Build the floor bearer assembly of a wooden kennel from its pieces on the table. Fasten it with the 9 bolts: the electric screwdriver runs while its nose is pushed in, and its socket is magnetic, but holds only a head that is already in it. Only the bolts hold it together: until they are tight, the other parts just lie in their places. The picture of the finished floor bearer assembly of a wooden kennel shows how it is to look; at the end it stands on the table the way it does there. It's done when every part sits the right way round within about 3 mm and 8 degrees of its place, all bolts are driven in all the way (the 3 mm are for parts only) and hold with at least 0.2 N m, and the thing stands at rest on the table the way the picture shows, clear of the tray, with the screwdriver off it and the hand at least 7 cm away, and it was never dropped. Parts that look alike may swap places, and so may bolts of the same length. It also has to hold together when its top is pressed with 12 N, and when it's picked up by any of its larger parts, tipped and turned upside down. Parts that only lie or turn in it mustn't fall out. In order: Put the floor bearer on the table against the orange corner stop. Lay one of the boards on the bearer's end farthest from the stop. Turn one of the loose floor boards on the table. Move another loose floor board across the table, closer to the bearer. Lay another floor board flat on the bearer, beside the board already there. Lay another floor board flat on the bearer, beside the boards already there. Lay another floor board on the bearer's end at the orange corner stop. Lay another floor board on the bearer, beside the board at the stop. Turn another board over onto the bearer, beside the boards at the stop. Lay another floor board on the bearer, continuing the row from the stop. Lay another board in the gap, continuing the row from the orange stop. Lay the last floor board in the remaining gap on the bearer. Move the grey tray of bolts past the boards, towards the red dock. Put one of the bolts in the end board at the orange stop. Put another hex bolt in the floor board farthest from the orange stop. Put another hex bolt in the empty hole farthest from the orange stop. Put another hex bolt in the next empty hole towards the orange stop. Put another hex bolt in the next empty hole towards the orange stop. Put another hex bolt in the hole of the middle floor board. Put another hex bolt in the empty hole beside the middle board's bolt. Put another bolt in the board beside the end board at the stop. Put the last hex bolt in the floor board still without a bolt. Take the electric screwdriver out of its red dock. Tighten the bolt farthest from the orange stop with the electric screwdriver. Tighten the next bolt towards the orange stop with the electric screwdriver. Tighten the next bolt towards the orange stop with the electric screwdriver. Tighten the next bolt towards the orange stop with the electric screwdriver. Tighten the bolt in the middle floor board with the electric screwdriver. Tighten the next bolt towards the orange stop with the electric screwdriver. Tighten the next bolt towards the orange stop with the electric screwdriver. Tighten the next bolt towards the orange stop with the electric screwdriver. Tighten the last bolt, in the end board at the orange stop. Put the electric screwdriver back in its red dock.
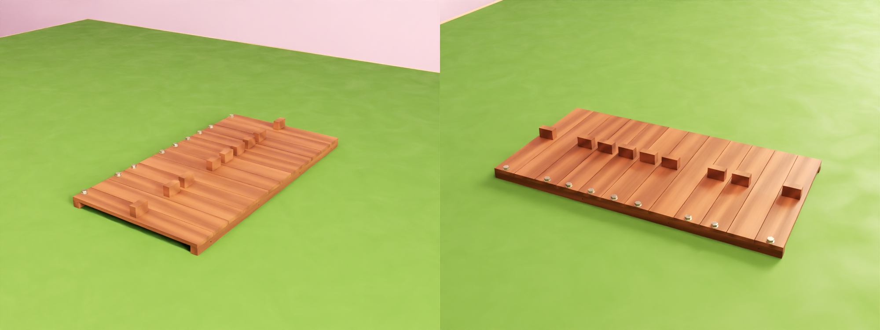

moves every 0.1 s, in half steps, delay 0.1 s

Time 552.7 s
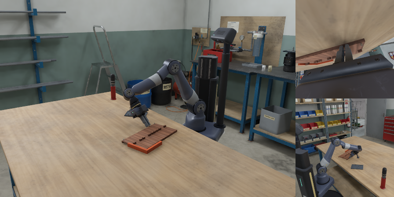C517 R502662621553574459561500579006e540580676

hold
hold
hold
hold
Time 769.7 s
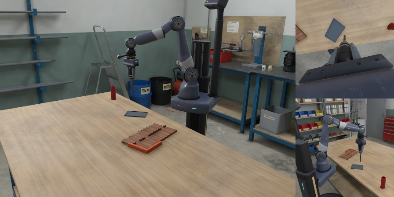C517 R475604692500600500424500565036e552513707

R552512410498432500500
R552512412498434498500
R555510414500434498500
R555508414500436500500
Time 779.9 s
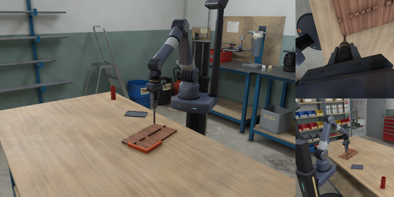C517 R511628630500600500440500420036e552518682

R500508502
R502508502
R502510502
hold
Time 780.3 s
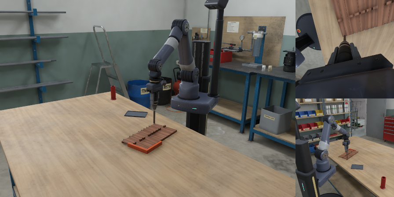C517 R511629630499600500440500420036e552518682

hold
hold
hold
R500508502
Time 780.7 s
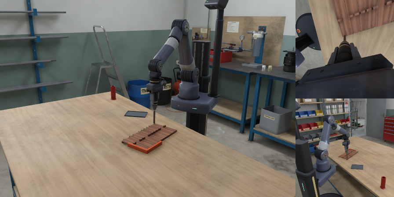C517 R511629630499600500440500420036e552518682

hold
hold
hold
R502508502
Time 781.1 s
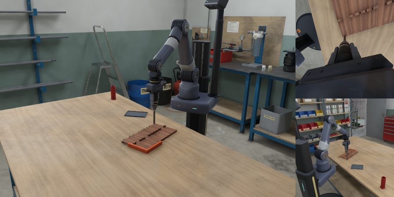C517 R510629630499600500440500420036e552518682

hold
hold
R500508500
hold
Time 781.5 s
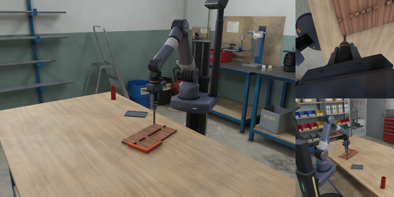C517 R510629630499600500440500420036e552518682

hold
R502508502
hold
R502510502
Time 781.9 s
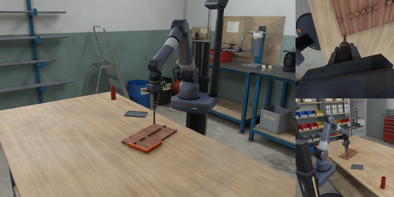C517 R510629630499600500440500420036e552518682

hold
hold
R500510500
hold
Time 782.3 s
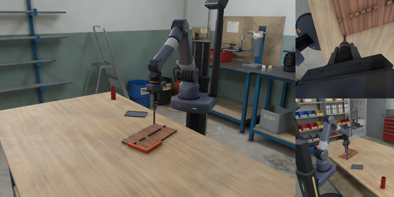C517 R510630630499600500440500420036e552518682

R500510502
hold
R502510500
hold
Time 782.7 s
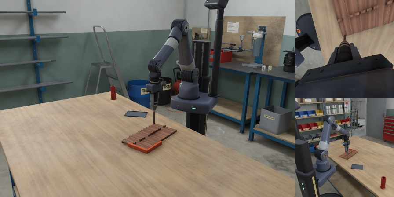C517 R510630630499600500440500420036e551518681

hold
hold
R502510502
hold
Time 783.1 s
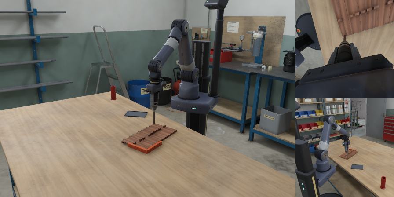C517 R511630630499600501440500420036e552518681

R500510502
hold
hold
hold
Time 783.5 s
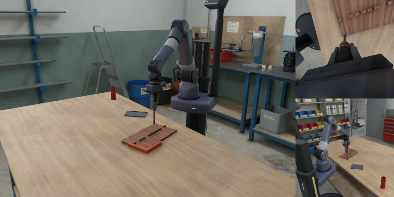C517 R510630630500600500441500419036e551518681

hold
hold
hold
hold
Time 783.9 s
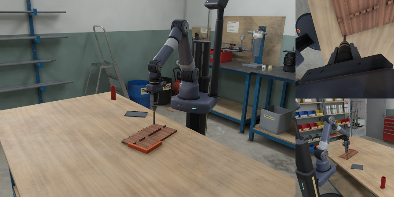C517 R510630630500600500440500420036e551518681

hold
hold
hold
hold
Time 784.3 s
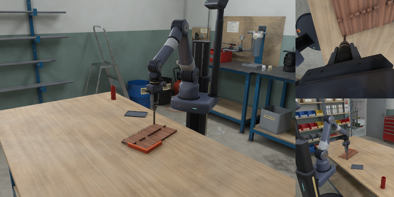C517 R510630630500600500440500420036e551518681

hold
hold
R502502502
R502498502
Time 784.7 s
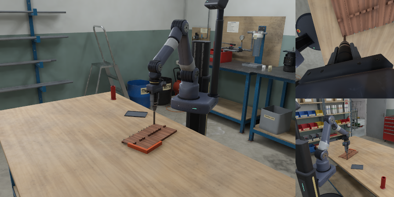C517 R510630630500600500440500420036e551518681

R500496500502500498500
R498496498504500498500
R493498492508500493500
R489498489513500489500
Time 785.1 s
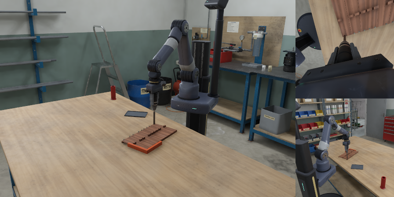C517 R510629629502600504440504420036e550519680

R485498481517502487500
R482502475519502487500
R480504473519500487500
R480504477519500485500
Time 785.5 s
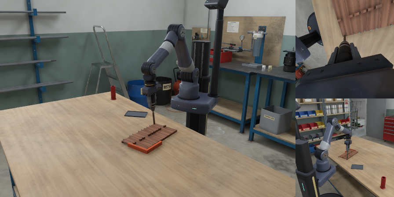C517 R506630624513597519441523422036e542527669

R485504481517500487500
R487506483515500487500
R491504487511500489500
R493502490510500493500
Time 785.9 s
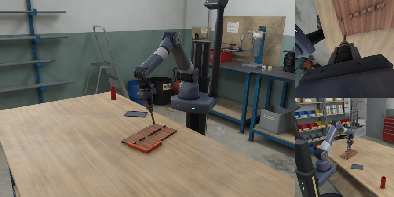C517 R503631620523592531444538426036e536537661

R498498494
R500496500502500498500
R502490504498500500500
R502488506496500502500
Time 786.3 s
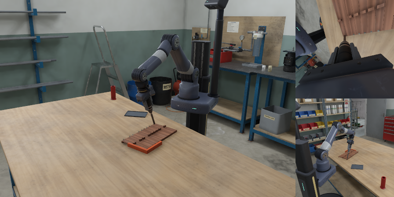C517 R503631619524592532445540427036e535538660

R505484508490500507500
R507482508483500511500
R508480505481500515500
R506482504481500515500
